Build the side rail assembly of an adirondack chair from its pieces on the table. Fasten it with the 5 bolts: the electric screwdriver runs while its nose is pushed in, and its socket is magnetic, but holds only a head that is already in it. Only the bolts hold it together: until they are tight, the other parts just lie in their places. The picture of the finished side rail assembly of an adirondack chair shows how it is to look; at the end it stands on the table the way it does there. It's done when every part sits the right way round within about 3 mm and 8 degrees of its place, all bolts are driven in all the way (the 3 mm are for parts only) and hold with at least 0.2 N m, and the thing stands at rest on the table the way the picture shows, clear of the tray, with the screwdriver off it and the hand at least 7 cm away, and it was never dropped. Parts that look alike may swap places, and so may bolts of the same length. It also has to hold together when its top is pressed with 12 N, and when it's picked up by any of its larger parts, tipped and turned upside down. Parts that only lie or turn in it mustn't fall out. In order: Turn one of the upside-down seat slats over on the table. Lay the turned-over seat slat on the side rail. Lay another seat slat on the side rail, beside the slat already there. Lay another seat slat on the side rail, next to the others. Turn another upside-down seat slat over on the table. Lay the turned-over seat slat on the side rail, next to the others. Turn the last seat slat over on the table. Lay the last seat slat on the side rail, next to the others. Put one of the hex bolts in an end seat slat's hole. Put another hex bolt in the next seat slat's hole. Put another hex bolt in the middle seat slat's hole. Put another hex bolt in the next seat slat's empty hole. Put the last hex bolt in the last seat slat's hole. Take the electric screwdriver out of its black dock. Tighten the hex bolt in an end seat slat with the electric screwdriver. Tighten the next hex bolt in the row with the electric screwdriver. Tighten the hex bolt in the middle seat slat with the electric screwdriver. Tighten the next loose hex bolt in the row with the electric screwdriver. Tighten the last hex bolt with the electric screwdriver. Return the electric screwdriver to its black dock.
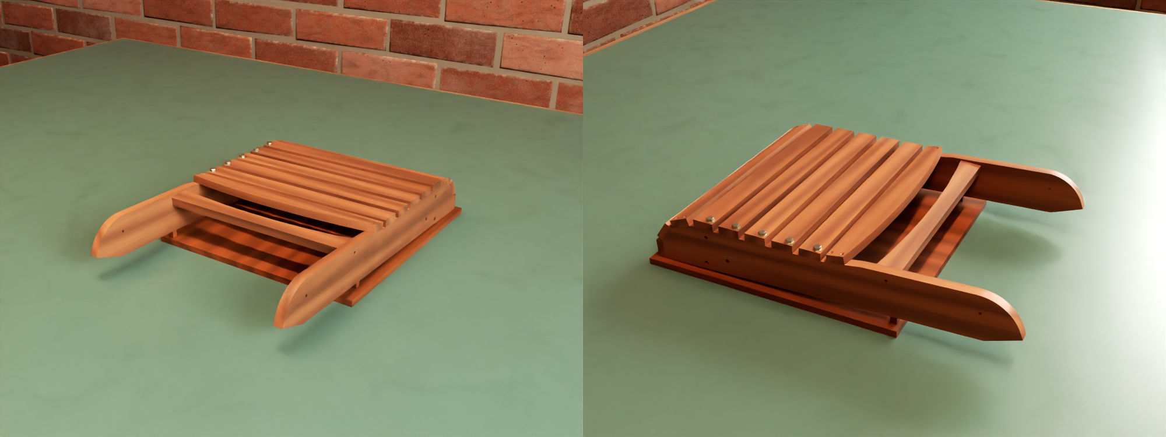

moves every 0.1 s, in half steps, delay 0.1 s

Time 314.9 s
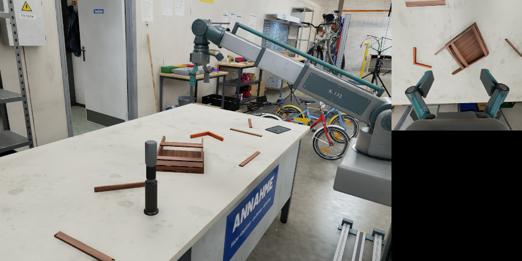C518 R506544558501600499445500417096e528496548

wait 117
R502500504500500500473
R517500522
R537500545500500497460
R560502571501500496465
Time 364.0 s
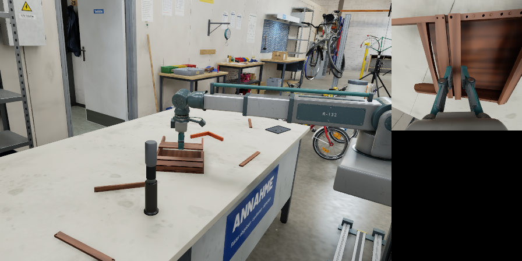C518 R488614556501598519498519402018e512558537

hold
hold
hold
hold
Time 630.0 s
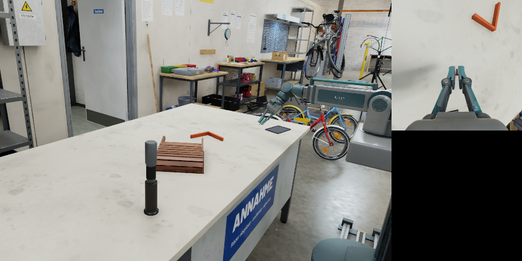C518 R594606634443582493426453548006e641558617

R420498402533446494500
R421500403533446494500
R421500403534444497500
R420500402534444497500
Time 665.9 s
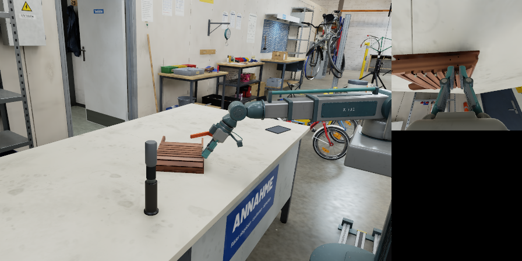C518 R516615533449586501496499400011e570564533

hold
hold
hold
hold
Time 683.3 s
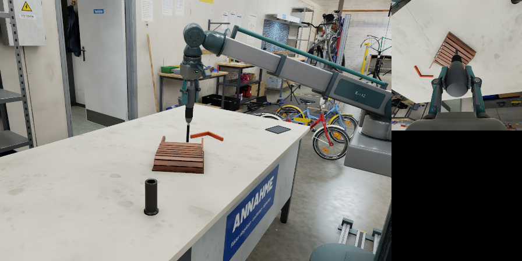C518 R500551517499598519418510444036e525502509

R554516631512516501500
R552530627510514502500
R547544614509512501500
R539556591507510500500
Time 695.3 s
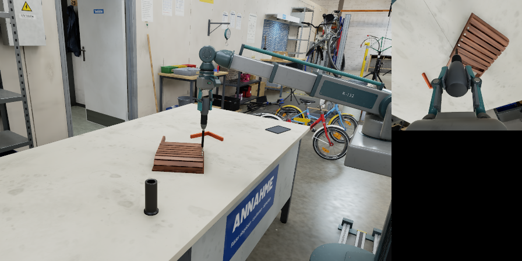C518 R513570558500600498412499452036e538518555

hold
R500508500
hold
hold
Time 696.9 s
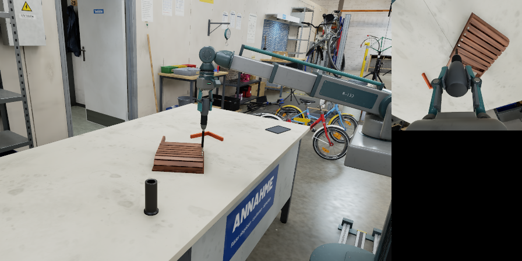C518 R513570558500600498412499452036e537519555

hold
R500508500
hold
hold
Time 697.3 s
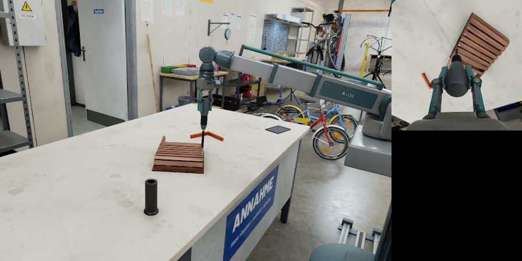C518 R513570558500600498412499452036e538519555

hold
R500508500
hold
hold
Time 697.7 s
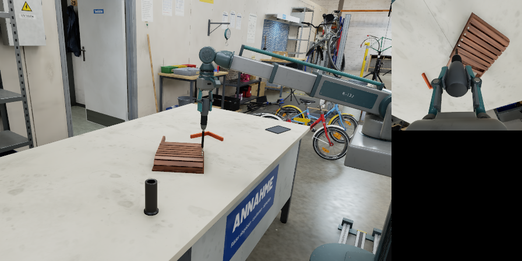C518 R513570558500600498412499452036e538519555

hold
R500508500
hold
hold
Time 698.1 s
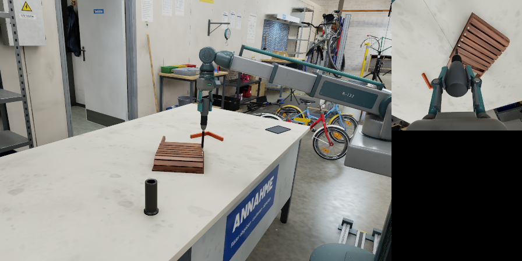C518 R513570558500600498412499452036e538519555

hold
R500508500
hold
hold
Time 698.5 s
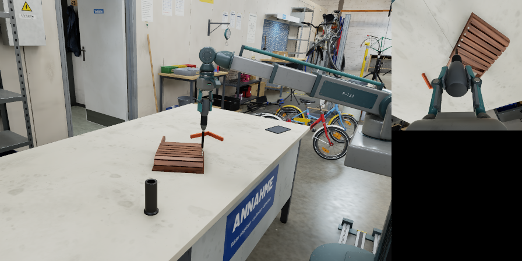C518 R513571558500600498412499452036e538519555

hold
hold
R499508502500504500500
hold
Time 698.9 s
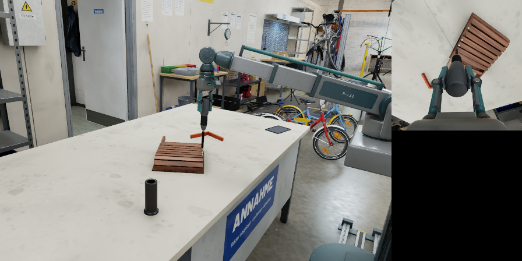C518 R513571558500600498412499452036e538519555

R499506502
R499502502
R500498500
R500496500
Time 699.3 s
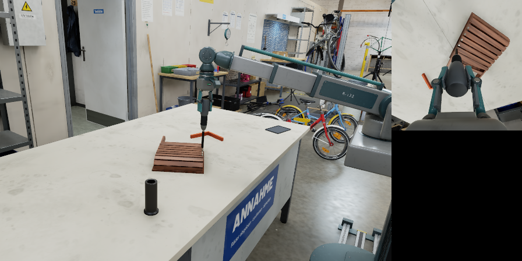C518 R513570558500600498412499453036e538519555

R500496500
hold
hold
hold
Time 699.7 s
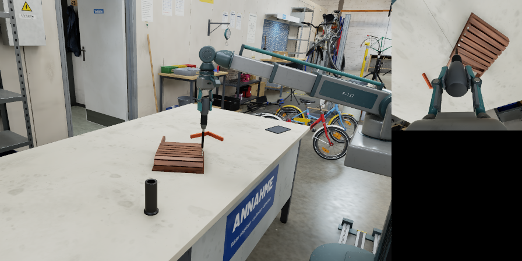C518 R513570558500600498412499453036e538519555

hold
hold
hold
hold
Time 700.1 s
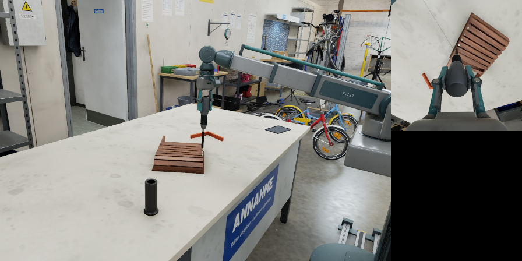C518 R513570558500600498412499453036e538519555

hold
hold
hold
hold
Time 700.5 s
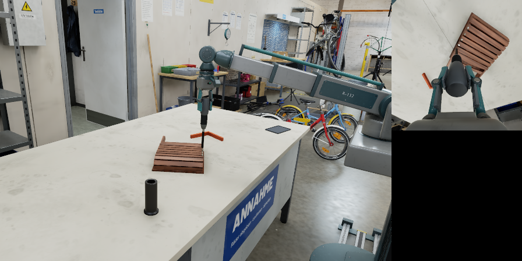C518 R513570558500600498412499453036e538519555

hold
hold
hold
hold
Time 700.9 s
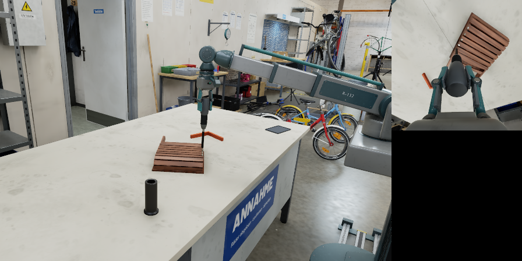C518 R513570558500600498412499453036e538519555

hold
hold
hold
hold
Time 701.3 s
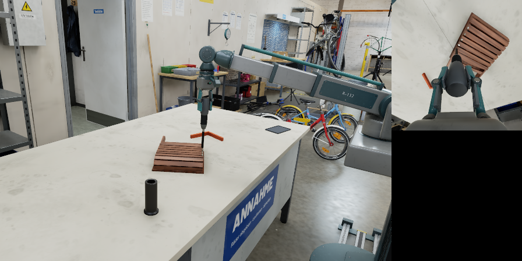C518 R513570558500600498412499453036e538519555

hold
hold
hold
hold
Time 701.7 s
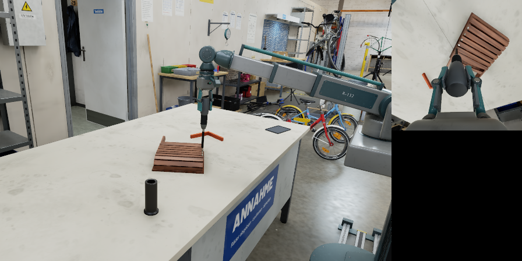C518 R513570558500600498412499453036e538519555

hold
hold
hold
hold
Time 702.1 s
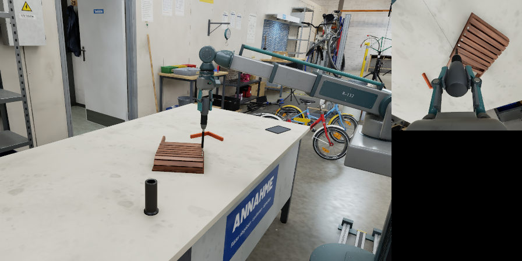C518 R513570558500600498412499453036e538519555

hold
hold
hold
hold
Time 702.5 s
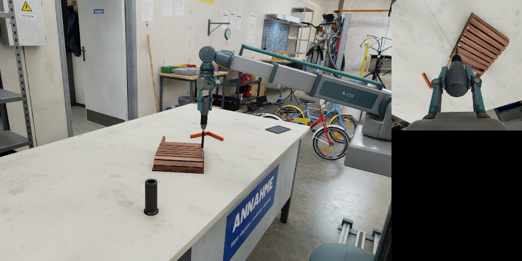C518 R513570558500600498412499453036e538519555

R500500497503500500500
R500500490507500500500
R498502482513500499500
R500502473517500500500
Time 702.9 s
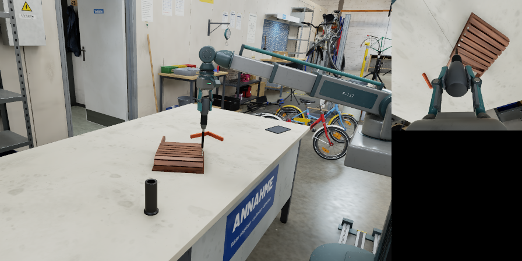C518 R513570557500600500412500453036e538519552

R498504464522500501500
R500504458526500501500
R499508453529500501500
R498510450532500500500
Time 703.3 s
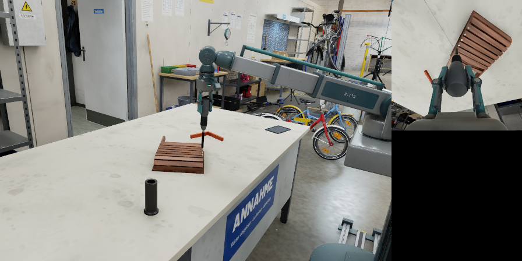C518 R513570551500599513412506453036e538520540

R498512450532500500500
R500514451530500502500
R501514457526500501500
R499514463523500502500
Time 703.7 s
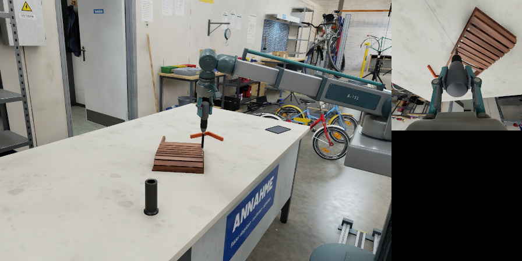C518 R513572544501596528412514455036e537522528

R499512470517500500500
R499508480513500499500
R500502490507500500500
R501498496
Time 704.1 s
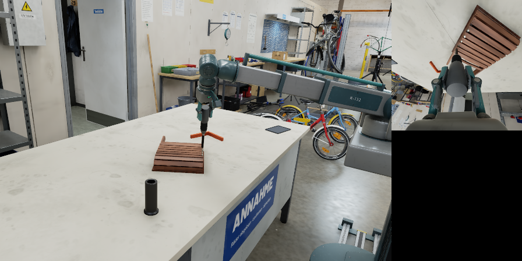C518 R513574538501592540412520457036e537526517

R501492498
R501490498
R500490500
hold
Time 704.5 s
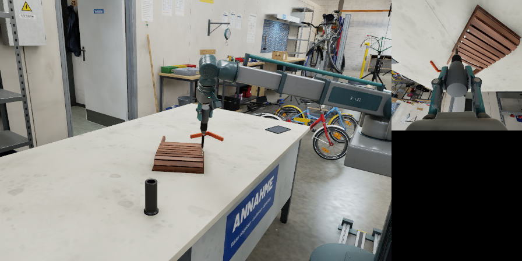C518 R513573538500591541412520457036e538526516

hold
hold
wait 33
R501494498500498497500
R500484500496488495500
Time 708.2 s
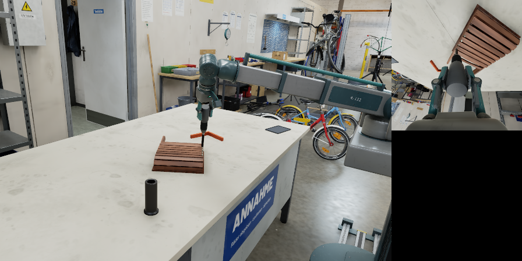C518 R513573538500591541412520457036e537525516

R499478502491480491500
R500476503488472489500
R500482503488468486500
R500486503488466486500
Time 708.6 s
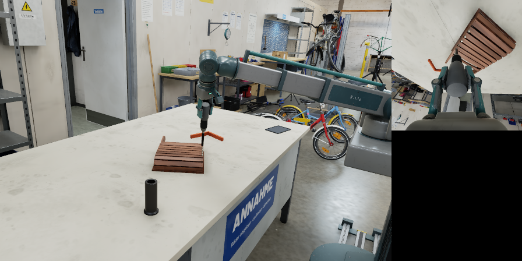C518 R513570538500593536419521446036e537521519

R500490503486466488500
R500492503486468488500
R500498503489474492500
R499502502493484495500
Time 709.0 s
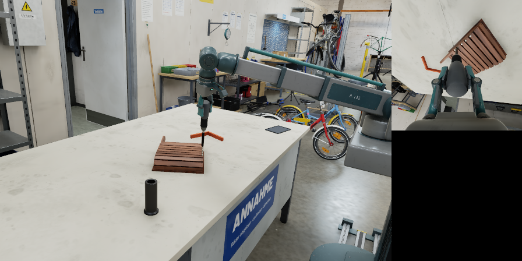C518 R513568538501596529432522430036e537519523

R500506500497492498500
R500506500
R500504500
R499502502
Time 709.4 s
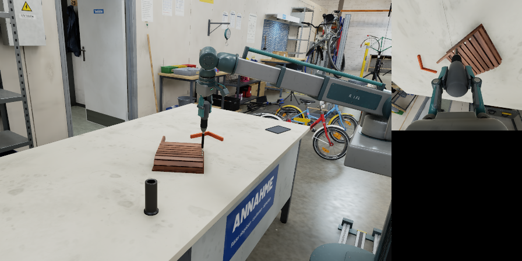C518 R513569538501596526436521426036e537520524

R499500504
R500498510497500500500
R500496517493500500500
R502494528486500500500
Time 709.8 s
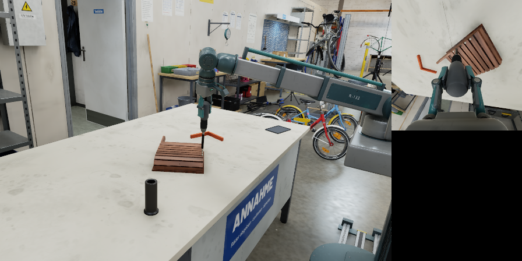C518 R513570539501597525436520426036e537520526

R501492537480500501500
R502492543476500500500
R501494544474500499500
R500496542476500500500
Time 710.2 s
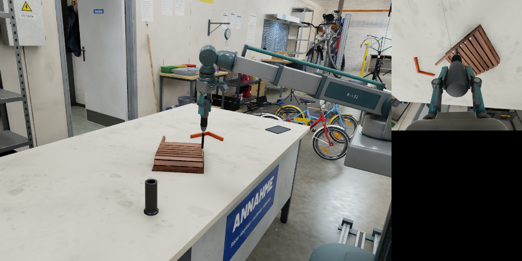C518 R513568545501599513436510424036e537518539

R499500536478500499500
R500500527483500500500
R500502517488504499500
R500502507493514500500
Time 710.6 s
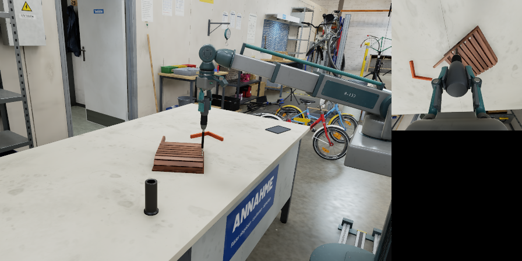C518 R513568551501600501436501423036e537517548

R502502501497528500500
R502502501498538499500
R502502501498542499500
R500502503498540499500
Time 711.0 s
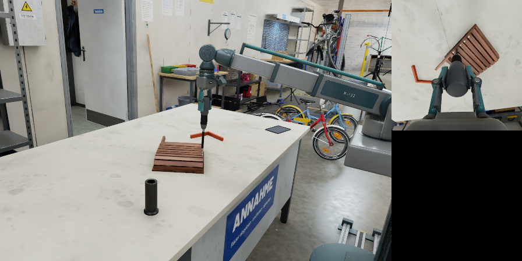C518 R513568552500600499425500434036e537517549

R500502503498536499500
R499502502500528500500
R498502499500520500500
hold
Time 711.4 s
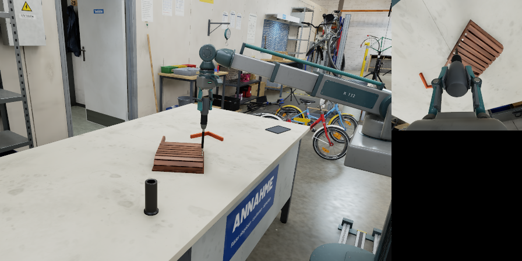C518 R513568552500600498414499449036e537517550

R500502497
hold
R500504500
hold
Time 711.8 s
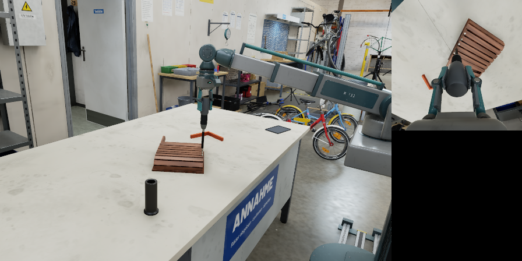C518 R513568552500600499412500453036e537517549

hold
hold
hold
hold
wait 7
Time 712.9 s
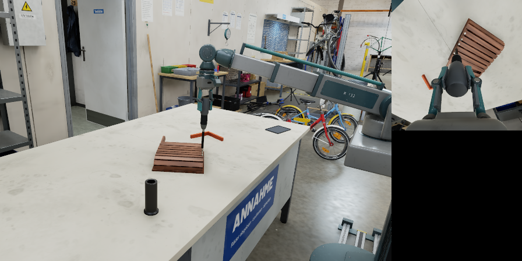C518 R513568552500600499412499453036e537517549

hold
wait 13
R500502500500496500500
R500502500500484500500
R500500500500470500500
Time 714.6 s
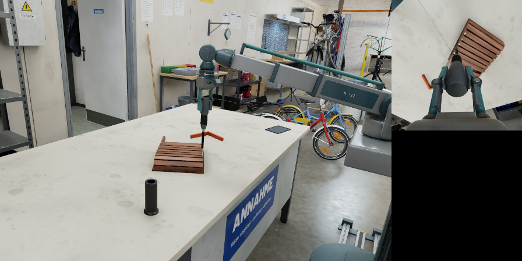C518 R513568552500600499413499452036e537517549

R498500499498460499500
R498502499498456499500
R498502499500454500500
R498502499500458500500
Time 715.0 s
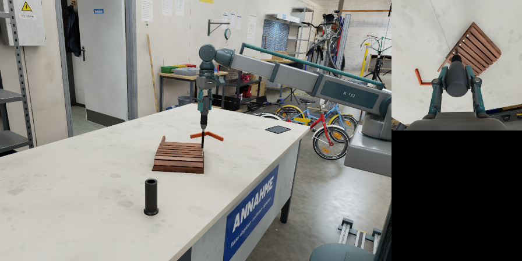C518 R513568552501600499427500432036e537517549

R500502497
R500502497498492499500
R503502500498514499500
R502502501498530499500
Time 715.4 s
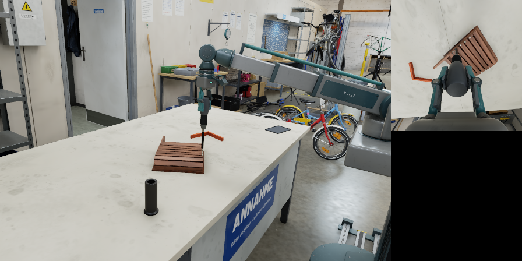C518 R513568552501600500433500425036e537517549

R502502501497542500500
R500502503498544499500
R499502502498544499500
R498500499498538499500
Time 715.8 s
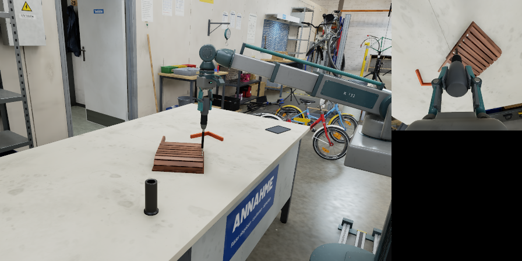C518 R513568552500600499418500443036e537517549

hold
hold
R501498498
R500498500500502500500
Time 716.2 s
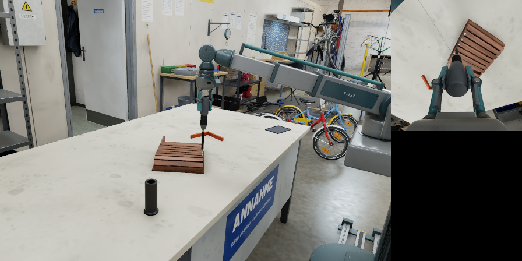C518 R513568552501600498412500452036e537517549

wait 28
R501500498
R501502498
R500504500
R500506500
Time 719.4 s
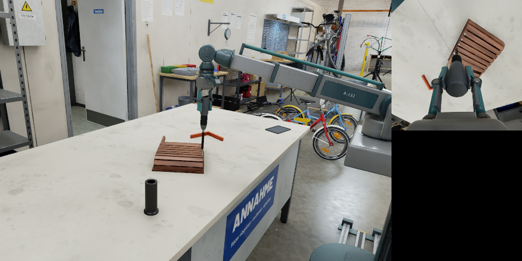C518 R513568552500600498412500453036e537517549

R500508500
R500510500
R500510500
R500510500
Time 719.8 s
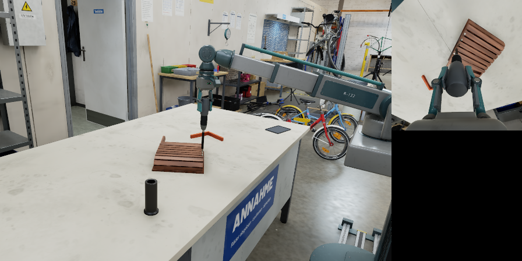C518 R513569552500600498412500453036e537518549

hold
hold
R500508500
hold
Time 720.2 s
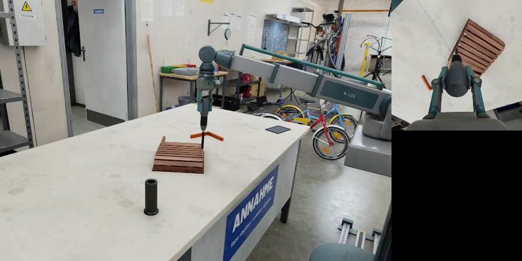C518 R513569552500600498412500453036e537518549

hold
R500508500
hold
R500508500
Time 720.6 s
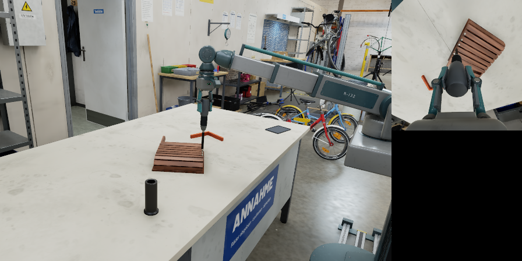C518 R513569552500600498412500453036e537518549

hold
R500508500
hold
R500508500
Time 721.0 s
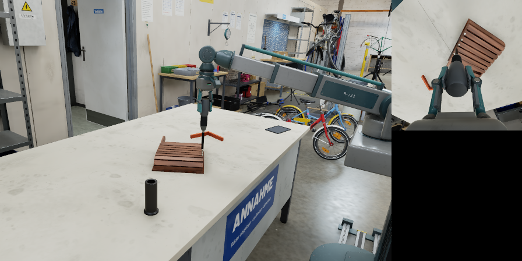C518 R513569552500600498412500453036e537518549

hold
R500508500
hold
R500508500
